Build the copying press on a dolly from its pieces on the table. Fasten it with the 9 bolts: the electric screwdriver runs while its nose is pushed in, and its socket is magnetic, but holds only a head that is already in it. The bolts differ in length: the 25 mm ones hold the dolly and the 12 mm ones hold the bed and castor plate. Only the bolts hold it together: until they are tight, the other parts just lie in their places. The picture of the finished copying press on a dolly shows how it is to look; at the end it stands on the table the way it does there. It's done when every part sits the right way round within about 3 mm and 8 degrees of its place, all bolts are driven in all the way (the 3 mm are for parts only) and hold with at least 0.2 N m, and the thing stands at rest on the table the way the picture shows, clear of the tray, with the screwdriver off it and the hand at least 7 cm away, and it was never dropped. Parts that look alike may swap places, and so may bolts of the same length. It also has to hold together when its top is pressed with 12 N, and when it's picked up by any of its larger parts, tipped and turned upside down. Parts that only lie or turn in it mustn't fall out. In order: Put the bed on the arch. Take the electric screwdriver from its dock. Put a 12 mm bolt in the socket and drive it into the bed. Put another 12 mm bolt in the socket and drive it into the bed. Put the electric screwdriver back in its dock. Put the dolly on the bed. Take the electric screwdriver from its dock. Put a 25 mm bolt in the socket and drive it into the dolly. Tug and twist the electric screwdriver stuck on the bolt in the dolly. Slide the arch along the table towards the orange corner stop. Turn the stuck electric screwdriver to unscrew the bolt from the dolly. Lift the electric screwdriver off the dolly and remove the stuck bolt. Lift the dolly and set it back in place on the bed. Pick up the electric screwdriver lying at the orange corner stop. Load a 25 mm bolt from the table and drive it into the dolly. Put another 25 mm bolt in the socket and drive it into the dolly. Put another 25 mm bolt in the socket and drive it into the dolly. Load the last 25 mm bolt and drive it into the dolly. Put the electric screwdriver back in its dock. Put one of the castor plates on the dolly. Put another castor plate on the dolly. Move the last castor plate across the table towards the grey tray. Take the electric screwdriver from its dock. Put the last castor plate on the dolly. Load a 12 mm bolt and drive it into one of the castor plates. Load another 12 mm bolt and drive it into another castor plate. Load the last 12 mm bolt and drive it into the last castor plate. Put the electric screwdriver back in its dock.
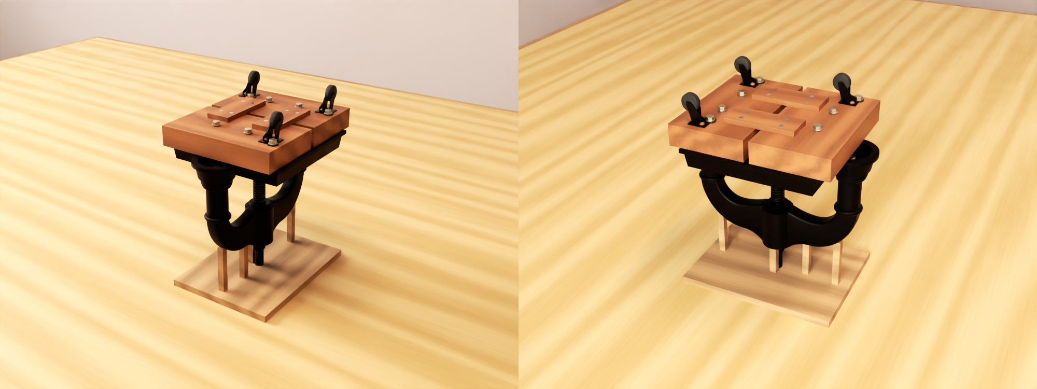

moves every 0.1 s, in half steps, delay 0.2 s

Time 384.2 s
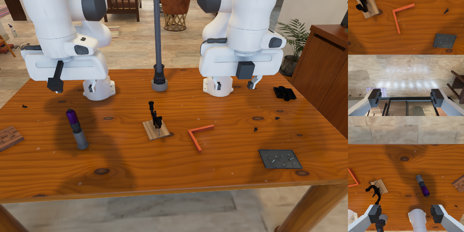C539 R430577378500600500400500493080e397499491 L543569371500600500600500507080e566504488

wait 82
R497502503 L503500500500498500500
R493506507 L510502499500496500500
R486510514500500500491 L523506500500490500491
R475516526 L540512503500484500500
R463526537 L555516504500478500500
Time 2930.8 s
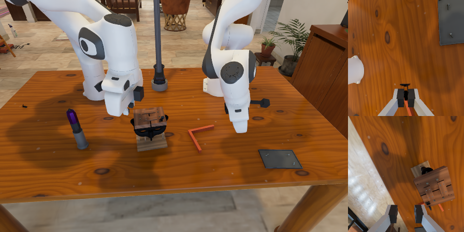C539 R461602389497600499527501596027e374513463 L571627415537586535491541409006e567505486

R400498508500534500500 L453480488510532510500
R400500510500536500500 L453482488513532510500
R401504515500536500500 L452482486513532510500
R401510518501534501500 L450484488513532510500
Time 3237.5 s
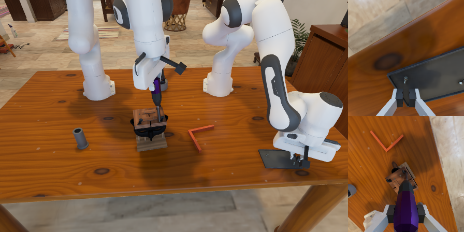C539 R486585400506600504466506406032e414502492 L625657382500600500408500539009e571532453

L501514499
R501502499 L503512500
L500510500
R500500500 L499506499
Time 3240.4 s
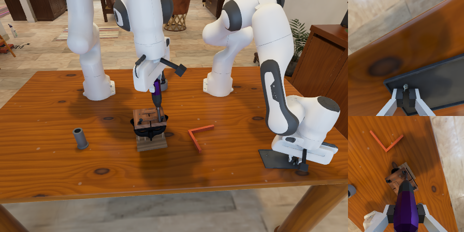C539 R486586400506600504466506406032e414502491 L625662382500600500408500538009e571534451

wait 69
L500500500500500500497
R500506500
R499508499 L500500500500500500497
R499510499 L500502500500500500497
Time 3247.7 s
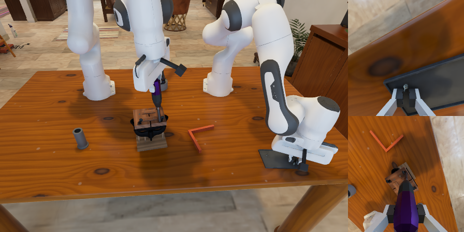C539 R486586400506600504466506406032e414502491 L625662382500600500408500538009e571534451

R500510500
hold
hold
hold
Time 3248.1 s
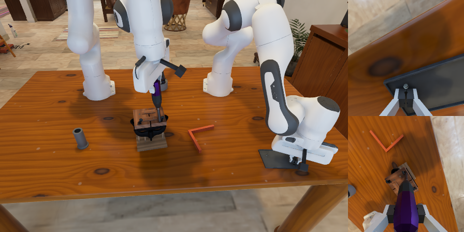C539 R486587400507600505467507406032e415502491 L625662382500600500408500538002e571534451

R500508500 L500500500
L500496500
L500492500
R499508501 L500484500
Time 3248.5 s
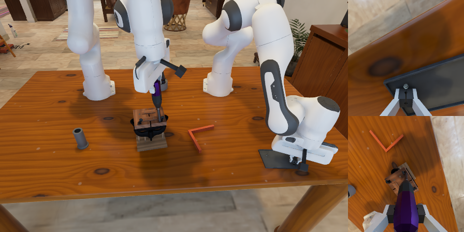C539 R486587400507600504467506406032e415502491 L625662382500600500408500538001e571534451

L500478500
L500480500
L500486500
R500508500
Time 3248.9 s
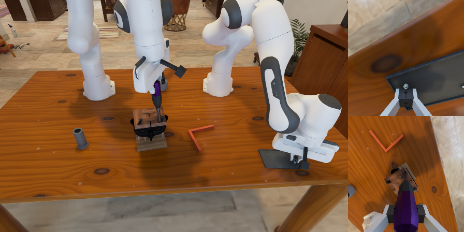C539 R486587400507600504467506406032e415502491 L624658382500600500408500538001e571532452

hold
hold
L500500500
R500508500
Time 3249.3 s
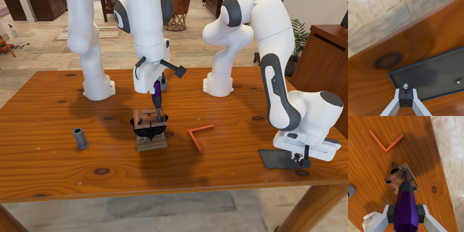C539 R486587400507600504467506406032e415502491 L624657382500600500408500538001e570531453

hold
hold
hold
hold
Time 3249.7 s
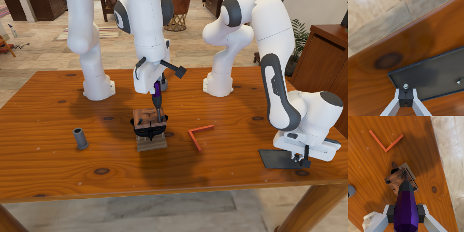C539 R486588400507600504467506406032e415503491 L624657382500600500408500538001e570531453

hold
R499506499
hold
hold
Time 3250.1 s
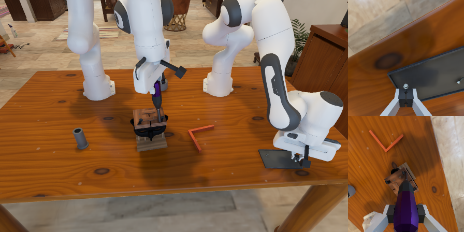C539 R486588400507600504467506406032e415503491 L624657382500600500408500538001e570531453

hold
hold
hold
hold
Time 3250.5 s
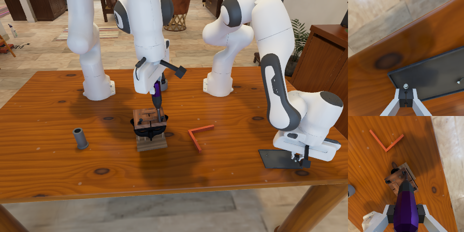C539 R486588400507600505467507406032e415503491 L624657382500600500408500538001e570531453

hold
hold
hold
hold
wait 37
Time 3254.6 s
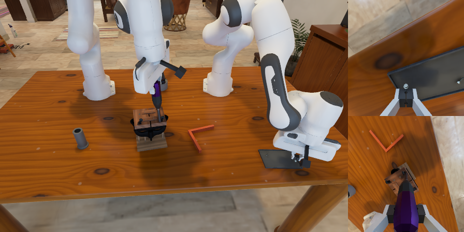C539 R486588400507600505467507406032e415503491 L624657382500600500408500538001e570531453

hold
hold
hold
hold
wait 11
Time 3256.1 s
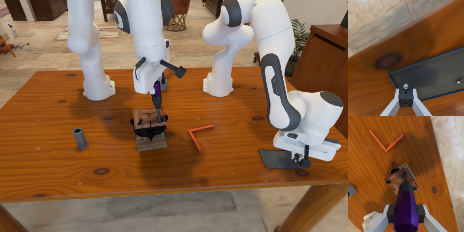C539 R486588400507600505467507406032e415503491 L624657382500600500408500538001e570531453

hold
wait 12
R499502499 L499496501
R499500499 L497492503499502501500
R497494500 L492482503497504506500
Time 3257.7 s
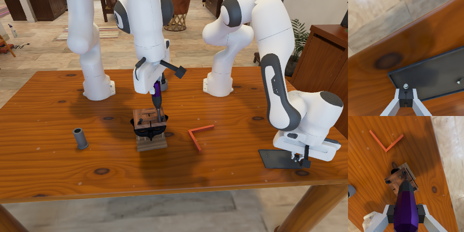C539 R486588400507600505467507406032e415503491 L624657382500600500408500538001e570531453

R499488501 L484476504496506510500
R497484500 L472464509493510516500
R497482500 L458460514493512521500
L446456517489514526500
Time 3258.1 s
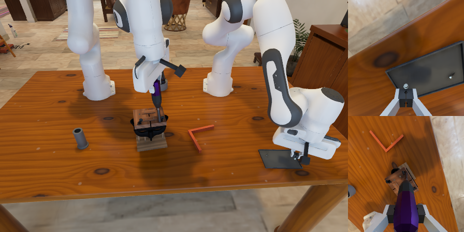C539 R486586400507600504466506406032e414502491 L622652382494600497409496542001e572526457

R501496501 L436460522489516528500
L435466523486516528500
L431470522486516528500
L434472522486516528500
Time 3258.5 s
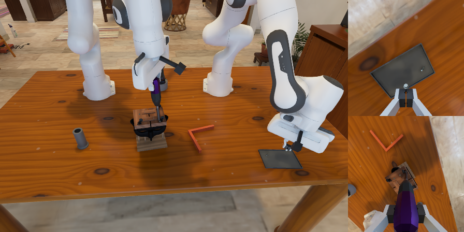C539 R486585400506600504466506406032e413502492 L612645386478597492415486551001e575518465

L432472520485516527500
L431476522485516527500
L428478522483514528500
L428478522482514527500
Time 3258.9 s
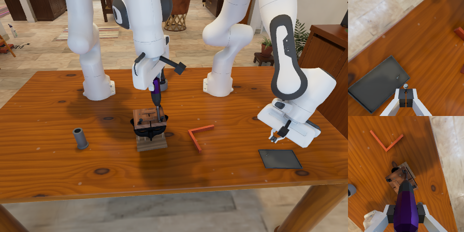C539 R486585400506600504466506406032e413502492 L597639391458590485426476563001e577512473

L427478520480514526500
L428478519480514526500
L429478520479512527500
L429478520479512527500
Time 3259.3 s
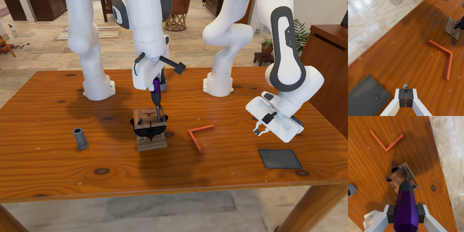C539 R486585400506600504466506406032e413502492 L579633396438576478440473576001e577508480

L428480519479512527500
L428482519479510527500
L427482520478508526500
L427482520476508524500
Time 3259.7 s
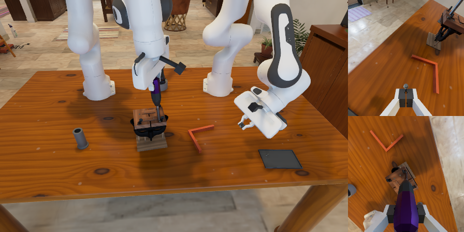C539 R486585400506600504466506406032e413502492 L566629399425561474451476584001e577506483

L425480519476508524500
L428480516475508526500
L429480515475506526500
L429480512476506524500
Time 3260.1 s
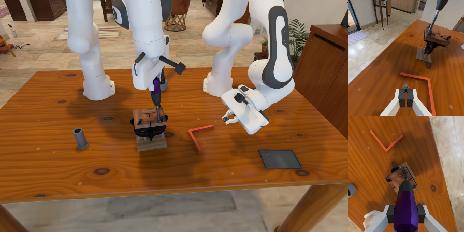C539 R486585400506600504466506406032e413502492 L548624404413539469461485591001e575506484

L428480507478504523500
L432482503480504520500
L439482499483502517500
L449486495489502511500
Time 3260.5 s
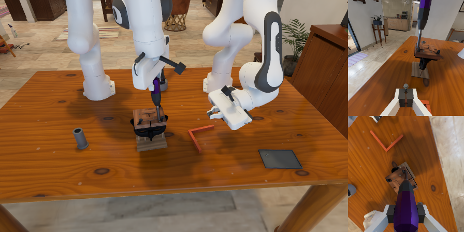C539 R486585400506600504466506406032e413502492 L532620406407518468466495594001e573507481

L462490493493502507500
L475494494
L486496497499500501500
L494498497
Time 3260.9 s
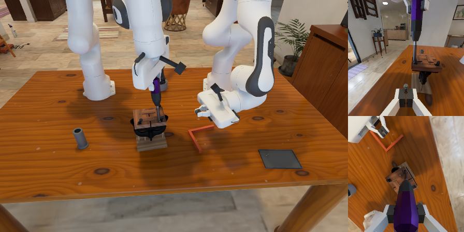C539 R486585400506600504466506406032e413502492 L523617405406509468468500595001e572508479

hold
hold
hold
hold
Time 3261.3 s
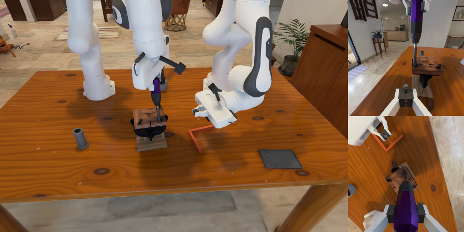C539 R486585400506600504466506406032e413502492 L521617404406508468468500595001e571508479

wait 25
R500496500
R500490500
R501482499
R507468499
R520456500499498501500
R534444503
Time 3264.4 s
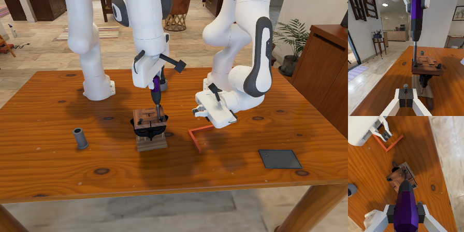C539 R486582400506600504466506406032e412502492 L521617404406508468468500595001e571508479

R550442507497500503500
R562444508e537512503
R574454511497500503500
R582466511499500504500
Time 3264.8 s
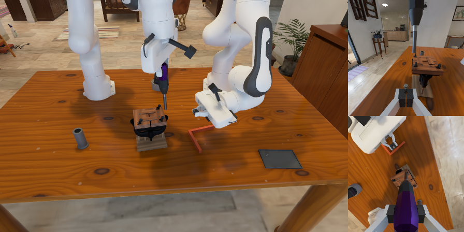C539 R494571401505600503467504406032e415502492 L521617404406508468468500595001e571508479

R586478512499500504500
R578496509497500503500e559532494
R565508508496500501500
R548516505
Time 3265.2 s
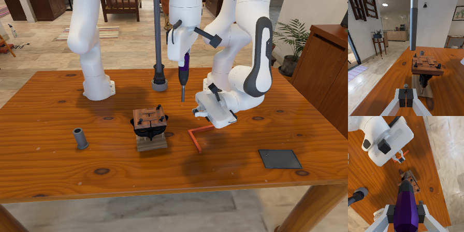C539 R513564404502600501466502406032e432510492 L521617404406508468468500595001e571508479

R533518504 L500500500
R516516498500500500500
R506510500
R501504501
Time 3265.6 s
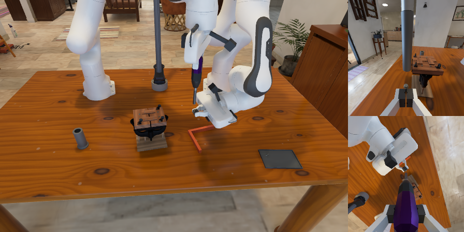C539 R521568405501600500466500406032e437513492 L521617404406508468468500595001e571508479

R500500500
hold
hold
hold
hold
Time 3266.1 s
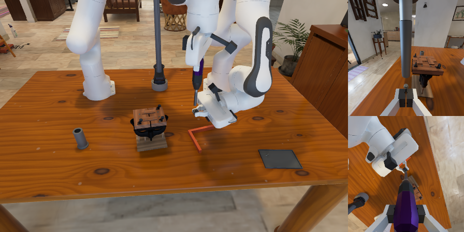C539 R521569405501600500466500406032e438514492 L521617404406508468468500595001e571508479

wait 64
L500500500500500500509
hold
hold
hold
hold
hold
hold
hold
hold
hold
hold
hold
hold
hold
L500500500500500500509
hold
hold
hold
hold
